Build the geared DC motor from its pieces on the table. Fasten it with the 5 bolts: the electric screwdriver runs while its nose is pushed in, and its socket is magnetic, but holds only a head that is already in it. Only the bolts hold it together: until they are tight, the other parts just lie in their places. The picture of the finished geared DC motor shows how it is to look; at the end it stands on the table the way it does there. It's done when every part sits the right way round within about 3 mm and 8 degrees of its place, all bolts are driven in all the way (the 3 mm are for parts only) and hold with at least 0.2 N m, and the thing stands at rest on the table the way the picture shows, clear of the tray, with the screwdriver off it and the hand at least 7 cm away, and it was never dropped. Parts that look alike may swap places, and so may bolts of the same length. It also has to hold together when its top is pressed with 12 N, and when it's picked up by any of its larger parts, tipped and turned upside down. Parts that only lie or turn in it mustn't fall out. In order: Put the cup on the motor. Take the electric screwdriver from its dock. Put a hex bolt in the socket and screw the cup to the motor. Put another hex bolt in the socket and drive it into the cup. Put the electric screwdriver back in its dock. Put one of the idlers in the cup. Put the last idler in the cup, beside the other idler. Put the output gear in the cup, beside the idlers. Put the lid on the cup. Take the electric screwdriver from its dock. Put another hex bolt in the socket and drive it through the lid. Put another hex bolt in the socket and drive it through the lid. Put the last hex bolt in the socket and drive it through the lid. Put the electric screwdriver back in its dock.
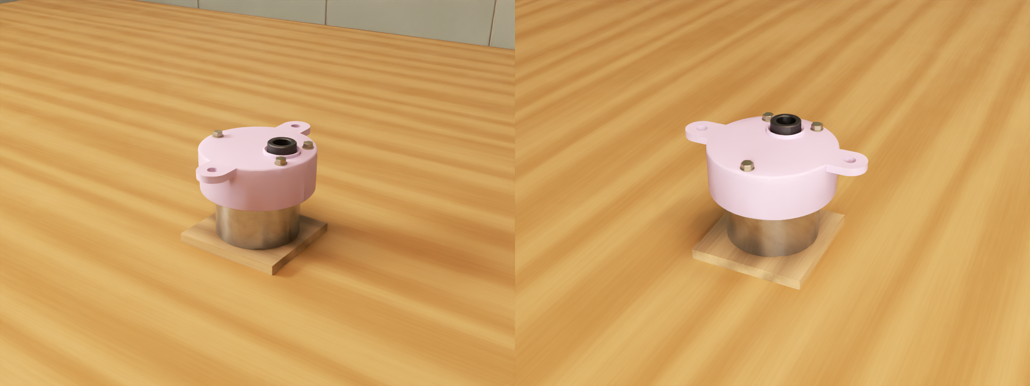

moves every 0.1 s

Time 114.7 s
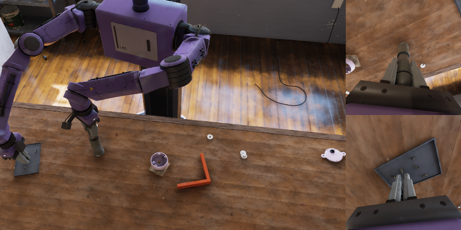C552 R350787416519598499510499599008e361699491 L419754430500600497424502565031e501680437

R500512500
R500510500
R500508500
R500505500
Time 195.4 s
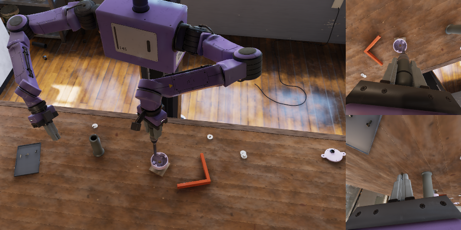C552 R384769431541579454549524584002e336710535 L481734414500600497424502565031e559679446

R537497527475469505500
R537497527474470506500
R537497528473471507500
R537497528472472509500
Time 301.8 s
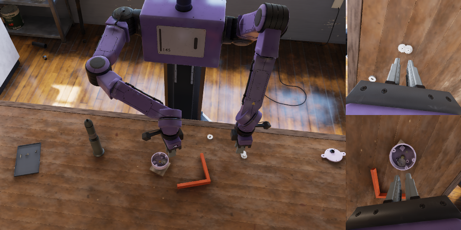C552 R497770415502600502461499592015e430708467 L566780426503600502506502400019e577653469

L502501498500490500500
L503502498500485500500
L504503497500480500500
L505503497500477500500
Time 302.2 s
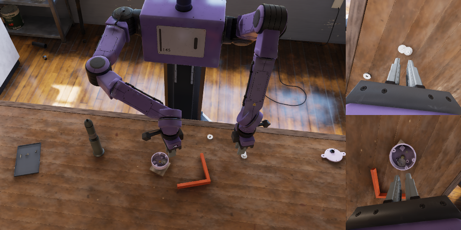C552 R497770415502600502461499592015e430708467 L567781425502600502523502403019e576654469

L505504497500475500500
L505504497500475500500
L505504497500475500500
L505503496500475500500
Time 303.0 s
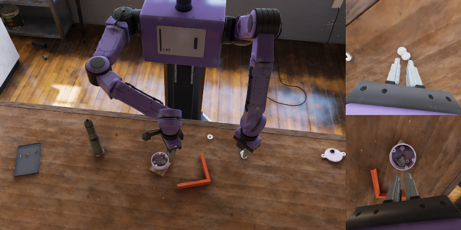C552 R497770415502600501461499592015e430708467 L570783423501600504572502431019e571656467

L504504497500476500500
L504505498500479500500
L503507498500483500500
L502509498500488500500
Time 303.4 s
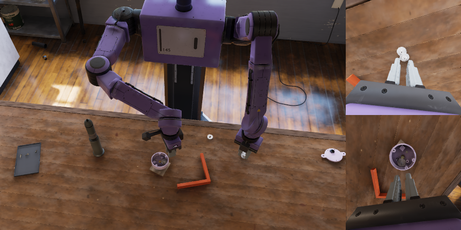C552 R497770415502600501461499592015e430708467 L572785422500600504586502449019e569657466

L501510499500493500500
L500509499500496500500
L500507500
L500505500
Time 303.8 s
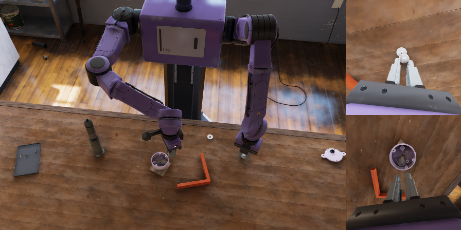C552 R497770415502600502461499592015e430708467 L572788422500600504588502453019e569659464

hold
hold
hold
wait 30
L499500500500500500494
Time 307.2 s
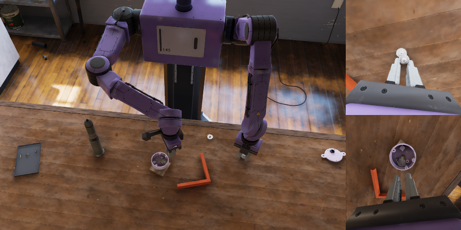C552 R497770415502600502461499592015e430708467 L572789422500600504588502453019e569660463

hold
L500500500500500500495
L500500500
L500500500500500500497
hold
L500499500500500500497
L500499500500500500497
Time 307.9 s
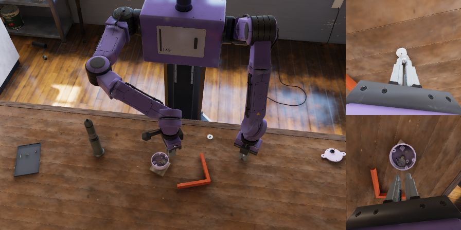C552 R497770415502600502461499592015e430708467 L572789422500600504588502453010e569660463

hold
L500500500500500500497
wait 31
R498499502 L500498500
R494499504 L500494500
R486499510 L499488500500502500500
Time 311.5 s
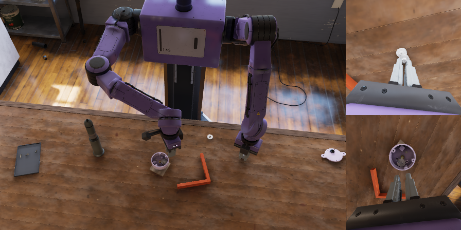C552 R496770416502600501461499592015e429708467 L572788422500600504588502453010e569659464

R476499516 L496482500500506500500
R465498523e460499515 L492477500500513500500
R457498529 L487475499500521500500e498483511
R451497533 L482475498500529500500
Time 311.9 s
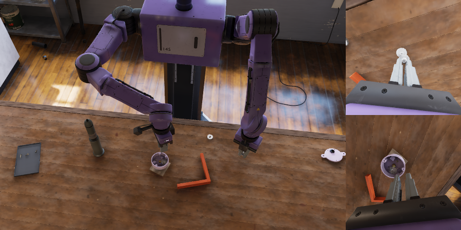C552 R487770422502600501461500592015e418707471 L570781422500600504582502444010e569654466

R449499535 L479478498500535500500
R448497535 L478479498500538500500
R449497535 L477480498500540500500
R451497534e456498538 L476482498500540500500
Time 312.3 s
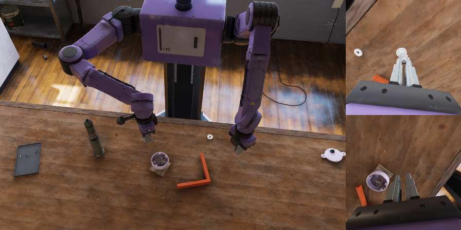C552 R471769433502600501460500592015e401706481 L563775421501600503553502416010e569651470

R454498531 L474485497500540500500e505496505
R462499526 L472489497500540500500
R472498519 L471492496500540500500
R483500513 L470496496500540500500
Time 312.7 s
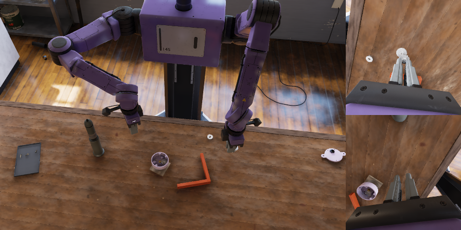C552 R458768442502600501461500592015e390705493 L554770420503600502511502401010e571650471

R491500507e494503509 L470498496500540500500
L470498497500540500500e501506494
Re500503501 L469497497500539501500
L469498498500539501500e501510494
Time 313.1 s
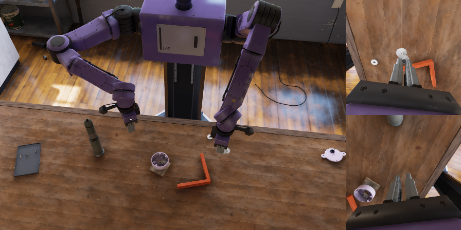C552 R455769443502600501460500592015e388707495 L544770418504600501467503406010e571652469

Re500497499 L468497497499539501500
L469499497499540500500
L469498497499540500500
L469497497500540500500
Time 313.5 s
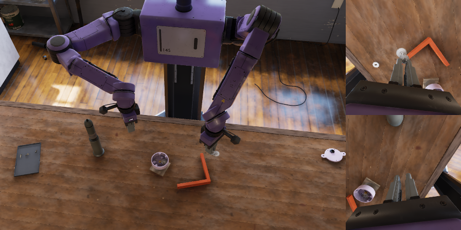C552 R455768443502600501461500592015e388706495 L533769417503600499429502429010e571656467

L469498497500540500500
L469498497500540500500
L469498496500540500500
L468498497500540501500
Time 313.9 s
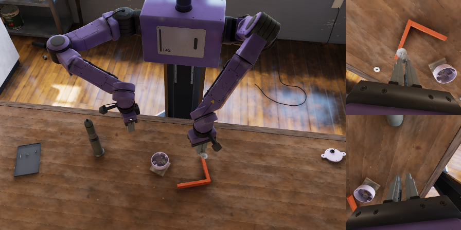C552 R455768443502600501461500592015e388706495 L523768416503600498405502468010e570660463

L468498497500540501500
L468498497500540501500
L469498497500539500500
L469498497499539500500
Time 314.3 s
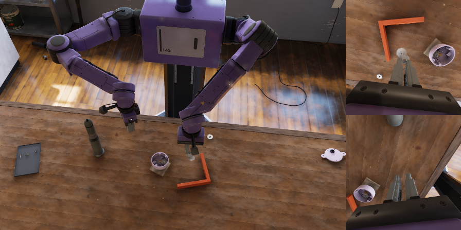C552 R455768443502600501461500592015e388706495 L513768416501600498401502512010e568666460

L469498497499540500500
L469498497499540500500
L469498496500540500500
L470498496500539500500
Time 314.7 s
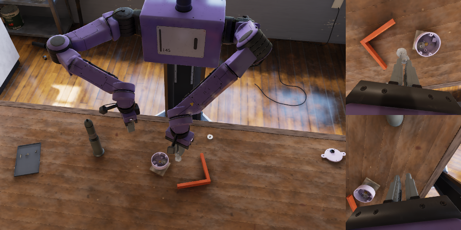C552 R455768443502600501461500592015e388706495 L503767415500600497416502554010e564671456

L471499497500538501500
L474502498500534501500
L478506499500528501500
L484510499500520500500
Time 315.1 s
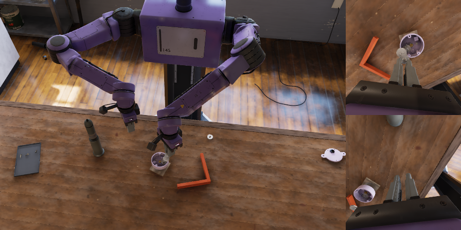C552 R455768443502600501461500592015e388706495 L494767414499600497444501583010e560677454

L490513499500512500500
L496514499499506500500
L499512500
L500507500
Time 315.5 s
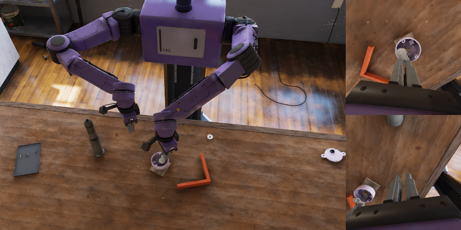C552 R455768443502600501461500592015e388706495 L491772414498600497453502588010e558681453

hold
L500501500
hold
hold
hold
hold
L500500500
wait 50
L500501500
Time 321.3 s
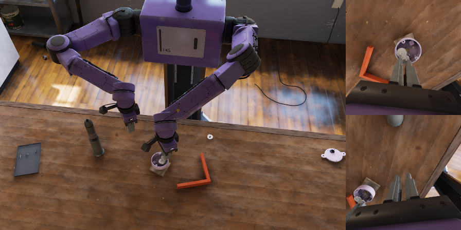C552 R455768443502600501461500592015e388706495 L491773414498600497453502588010e557681453

hold
L500503500
L500503499
L499504499
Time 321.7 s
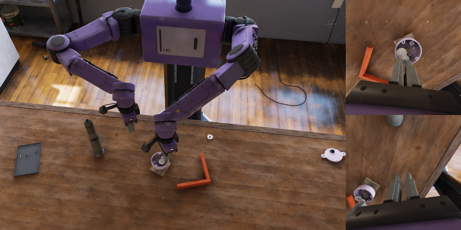C552 R455768443502600501461500592015e388706495 L491773414498600497453502588010e557682453

L499503499
L500502500
L500502501
hold
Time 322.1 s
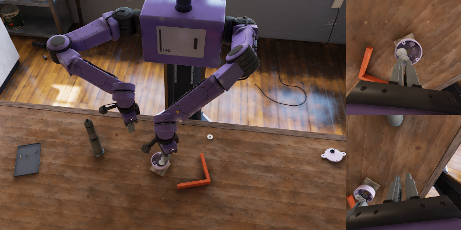C552 R455768443502600501461500592015e388706495 L491774414498600497453502588010e557682453

hold
L499501500
hold
L500501499
L501500500
hold
L500501501
hold
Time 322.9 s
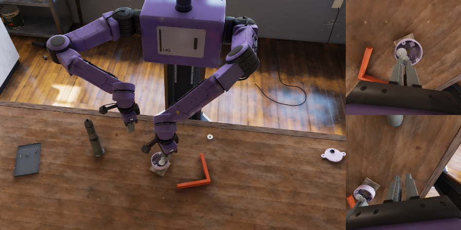C552 R455768443502600501461500592015e388706495 L491775414498600497453502588010e557683453

L500501500
hold
hold
L500501500
hold
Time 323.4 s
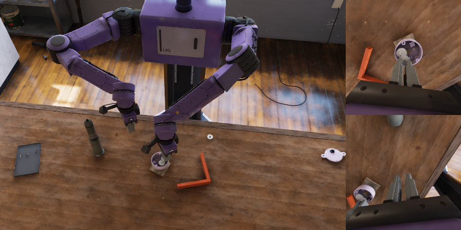C552 R455768443502600501461500592015e388706495 L491775414498600497453502588010e557683453

L500501501
hold
L500501500
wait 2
L501501500
hold
L500501501
hold
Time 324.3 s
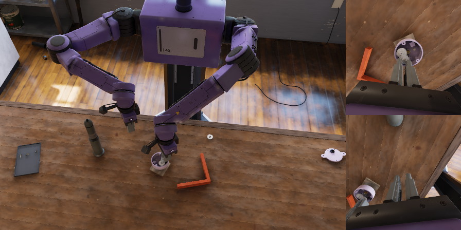C552 R455768443502600501461500592015e388706495 L491776414498600497453502588010e557683453

L499501500
hold
L500501500
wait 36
L500500500
hold
L500501500
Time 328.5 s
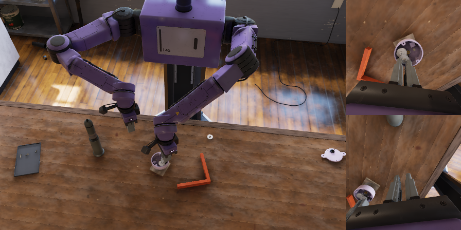C552 R455768443502600501461500592015e388706495 L491776414498600497453502588010e556684453

L500502500
L500503500
hold
hold
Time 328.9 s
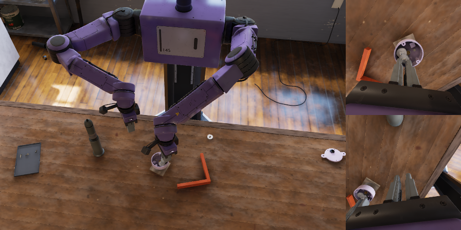C552 R455768443502600501461500592015e388706495 L491777414498600497453502588010e556684452

L500501499
hold
L500500499500500500506
hold
hold
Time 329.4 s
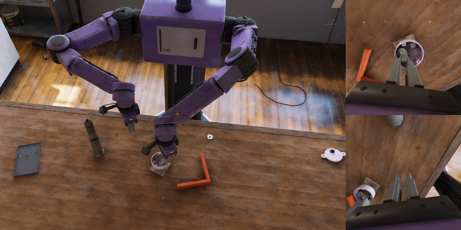C552 R455768443502600501461500592015e388706495 L491777413498600497453502588016e556684452

hold
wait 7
L500497501
L501493501
L505486503
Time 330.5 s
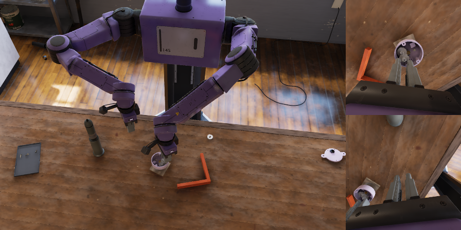C552 R455768443502600501461500592015e388706495 L491776414498600497453502588016e556684453

L509482505
L511481506
L511484506
L508490504
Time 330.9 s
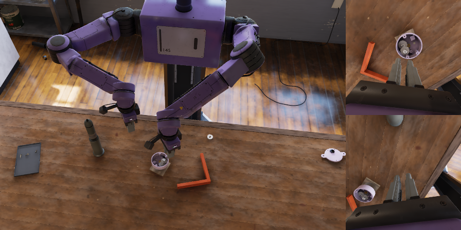C552 R455768443502600501461500592015e388706495 L494770415498600497453502588016e560679454

L504495502
hold
hold
hold
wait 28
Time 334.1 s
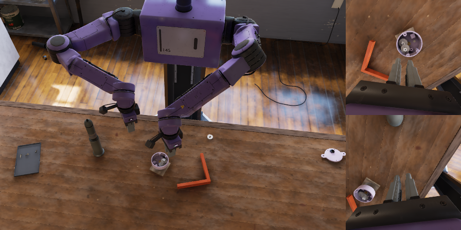C552 R455768443502600501461500592015e388706495 L495770416498600497453502588016e561678454

L501500500500500500518
L504500503500499500500
L508500507500497500500
L517500514500493500500
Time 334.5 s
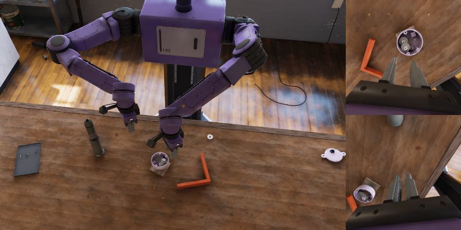C552 R455768443502600501461500592015e388706495 L496770417498600497451502587034e562677454

L527500523501488500500
L538501531501484500500
L545501539501480500500
L550502543500479500500
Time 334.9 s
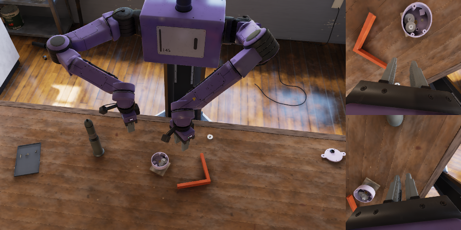C552 R455768443502600501461499592015e388706495 L508770426499600497437502577034e570670457

L551501545500478500500
L552503545501478499500
L551504545501477499500e532476524
L550509543501477499500
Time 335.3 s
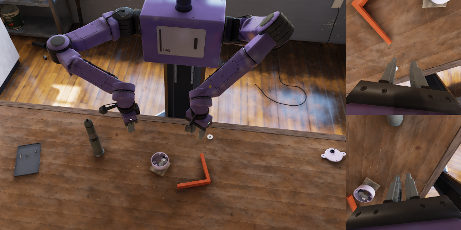C552 R455768443502600501461500592015e388706495 L524771440500600496419502559034e581660465

L547514541501478500500
L541519536501481500500
L533521529501484500500
L523519520501489499500
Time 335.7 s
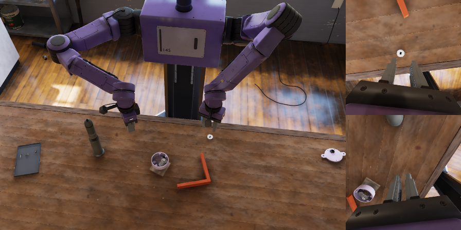C552 R455768443502600501461500592015e388706495 L537777451500600497409501541034e587656470

L514514512
L507509506500497499500
hold
hold
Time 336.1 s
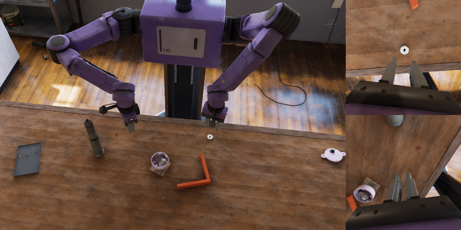C552 R455768443502600501461500592015e388706495 L540780453501600497407502537034e586655470

L500500501
hold
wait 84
L500500500500501500503
L500501499500503500500
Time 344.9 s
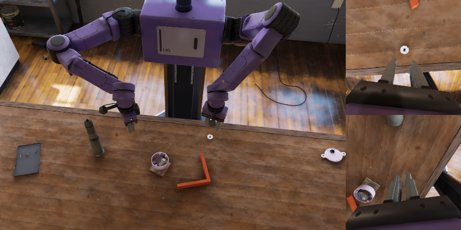C552 R455768443502600501461500592015e388706495 L540780454501600497407502537037e586655470

L500501499500507500495
L500503498500511500500
L500504497500516500500
L500505496500520500500
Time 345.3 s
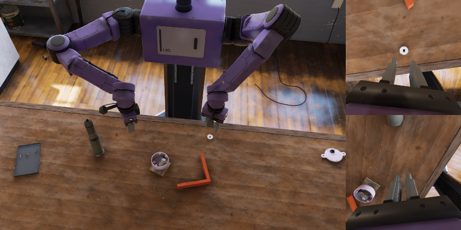C552 R455768443502600501461500592015e388706495 L540781453501600497412502547032e587657469

L500505496500523500500
L499505496500525500500
L499506496500526500500
L499506495500526500500
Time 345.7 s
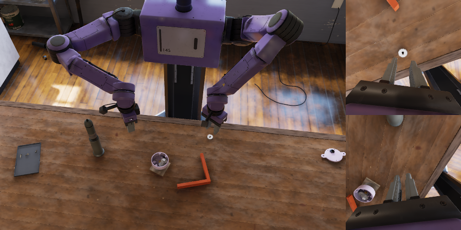C552 R455768443502600501461500592015e388706495 L540782452500600497427502569032e589660467

L500506495500525500500
L500506495500525500500
L500506496500525500500
L500506496500525500500
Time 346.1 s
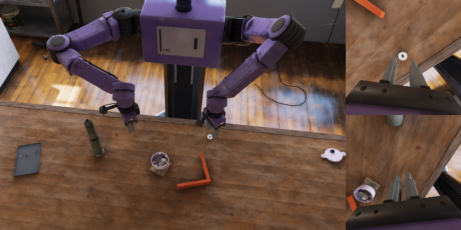C552 R455768443502600501461500592015e388706495 L540784451499600497450502586032e592664465

L500506496500524500500
L500507496500522500500
L500509497500518500500
L499510498500514501500
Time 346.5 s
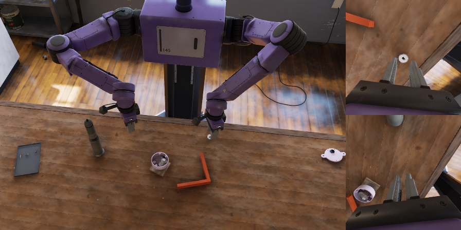C552 R455768443502600501461500592015e388706495 L540787449499600498473502596032e593667463

L499511498500509501500
L499511499
L500510499
L500508500
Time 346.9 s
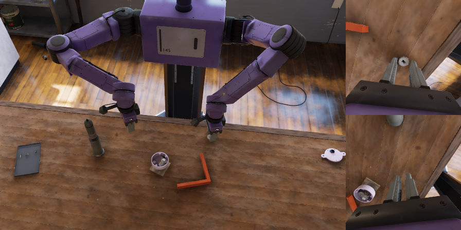C552 R455768443502600501461500592015e388706495 L539790449498600498481501598032e593670461

L500505500
L500503501
hold
hold
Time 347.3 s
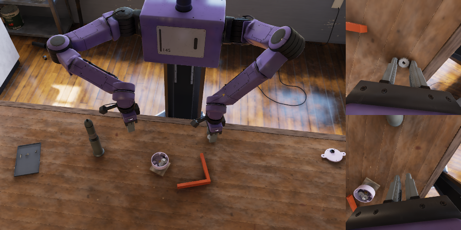C552 R455768443502600501461500592015e388706495 L539791449498600498481502598032e592671461

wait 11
L501499500
L501497500
hold
hold
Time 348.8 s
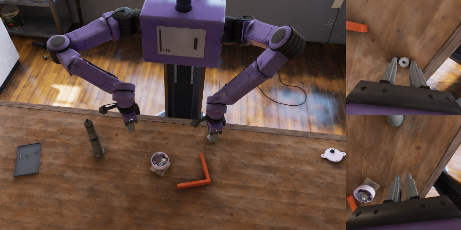C552 R455768443502600501461499592015e388706495 L540791449498600498481501598032e593670461

hold
hold
L500499500500500500494
hold
